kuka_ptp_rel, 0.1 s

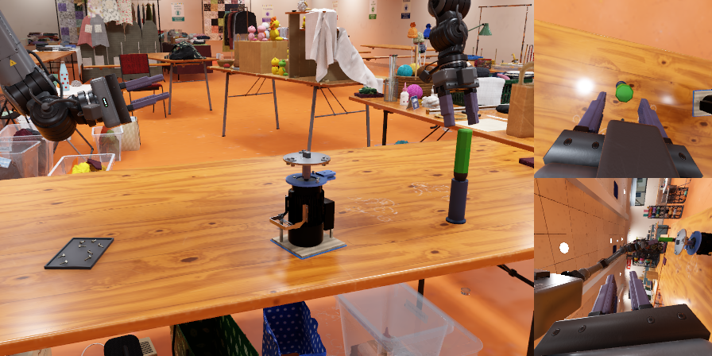R joints -4 61 -78 91 39 69 -63, 190 -202 1115, 29 93 24, 29 15 -94, 24. L joints 64 73 -116 94 -19 -11 90, 408 463 1009, 34 -7 -94, -24 -97 -1, 58. Torso joints 720. Base. Camera 1160 -602 1236, -79 53 -29, 56 83 -1

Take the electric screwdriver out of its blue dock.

L: PTP_REL {A1 -0.70, A2 -1.02, A3 0.07, A4 -1.37, A5 0.51, A6 0.61, A7 0.19}
